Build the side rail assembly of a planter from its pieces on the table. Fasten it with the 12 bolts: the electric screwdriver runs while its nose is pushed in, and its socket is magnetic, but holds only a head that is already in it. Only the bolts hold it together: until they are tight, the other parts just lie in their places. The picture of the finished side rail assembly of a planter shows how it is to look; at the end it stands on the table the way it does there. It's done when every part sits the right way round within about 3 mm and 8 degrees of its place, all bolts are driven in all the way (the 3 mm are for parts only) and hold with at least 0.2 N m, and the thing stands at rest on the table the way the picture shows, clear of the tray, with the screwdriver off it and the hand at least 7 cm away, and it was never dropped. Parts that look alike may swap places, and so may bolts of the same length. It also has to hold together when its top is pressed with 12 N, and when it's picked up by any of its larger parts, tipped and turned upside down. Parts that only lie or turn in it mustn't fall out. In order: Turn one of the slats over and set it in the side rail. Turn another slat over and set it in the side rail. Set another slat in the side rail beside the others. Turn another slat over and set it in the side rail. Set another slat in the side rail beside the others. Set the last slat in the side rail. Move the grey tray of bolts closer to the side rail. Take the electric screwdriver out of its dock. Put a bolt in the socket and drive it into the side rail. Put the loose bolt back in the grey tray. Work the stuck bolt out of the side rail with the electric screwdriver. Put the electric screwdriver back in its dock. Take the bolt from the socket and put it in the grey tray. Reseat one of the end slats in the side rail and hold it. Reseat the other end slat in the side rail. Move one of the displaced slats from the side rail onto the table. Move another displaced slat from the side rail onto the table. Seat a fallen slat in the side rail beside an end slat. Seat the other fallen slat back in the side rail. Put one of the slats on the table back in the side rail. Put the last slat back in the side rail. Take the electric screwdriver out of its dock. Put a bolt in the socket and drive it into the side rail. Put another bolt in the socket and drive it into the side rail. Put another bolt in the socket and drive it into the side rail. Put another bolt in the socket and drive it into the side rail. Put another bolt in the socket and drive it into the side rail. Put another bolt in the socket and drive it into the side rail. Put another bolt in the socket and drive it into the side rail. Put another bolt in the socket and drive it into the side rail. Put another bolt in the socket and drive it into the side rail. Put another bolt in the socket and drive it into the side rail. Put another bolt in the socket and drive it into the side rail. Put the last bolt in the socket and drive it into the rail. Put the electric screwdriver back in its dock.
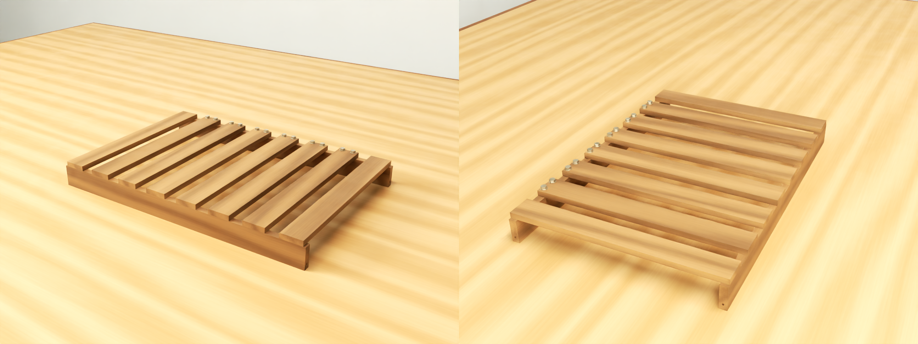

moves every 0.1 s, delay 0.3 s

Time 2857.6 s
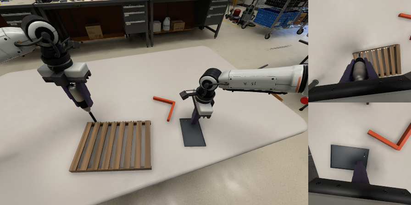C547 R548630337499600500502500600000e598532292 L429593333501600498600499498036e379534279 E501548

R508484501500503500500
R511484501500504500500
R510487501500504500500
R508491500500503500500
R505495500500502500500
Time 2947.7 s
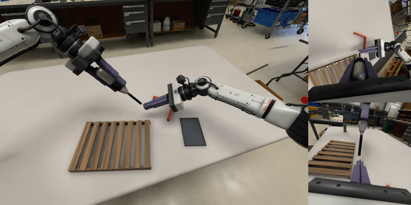C547 R487610346412547501502502600002e594562288 L466578343560580499580440498036e384536284 E501548

R498495499
R498497500
R498499500
R498499500
R499498500500500498500
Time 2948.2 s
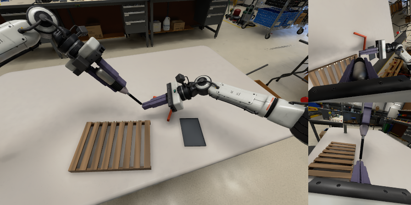C547 R486608344412547501502502600002e595560289 L466578343560580499580440498036e384536284 E501548

R499499500500500494500
R499499500500500491500
R500499499500500489500
R501499499500500488500
R502499499499500488500
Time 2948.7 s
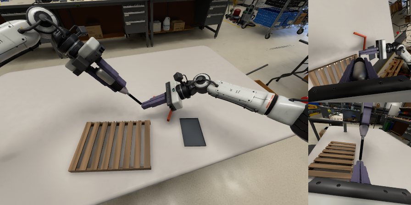C547 R485608344414551501502502600002e594557290 L466578343560580499580440498036e384536283 E501548

R502499499499500488500 L501499500
R501499500500500493500
hold
hold
hold
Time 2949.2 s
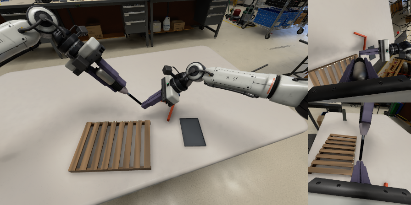C547 R486607344426568501503502600002e590544296 L466578343559580499580441498036e384536284 E501548

hold
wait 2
L500499500501501499500
L500499500505507499500
L500499499510514499500
R500500499 L500499499514519500500
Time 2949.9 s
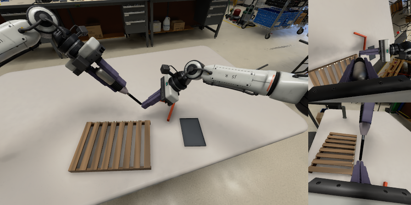C547 R487607344429570501503502600002e590543296 L466578343559580499580441498036e384536284 E501548

L499499499516522499500
L499500500517523499500
L500500500517523499500
R500499500 L500499500518524500500
L500499500518525500500
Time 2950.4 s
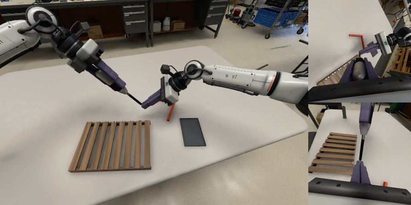C547 R487607344429570501503502600002e590543296 L466578343560580498575444465036e384538283 E501548

R499499500 L499499500518525499500
R499499500 L499499500517524499500
L500499500513518500500
L500499500507510500500
L500499500499500500500
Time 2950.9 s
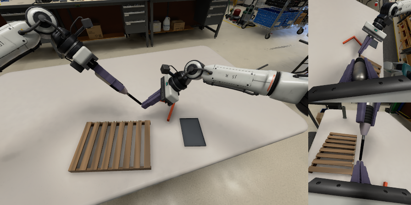C547 R487607344429570501503502600002e590543296 L465579343559581498551461423036e384540283 E501548

L499499500494492500500
L499499499495493500500
hold
hold
hold
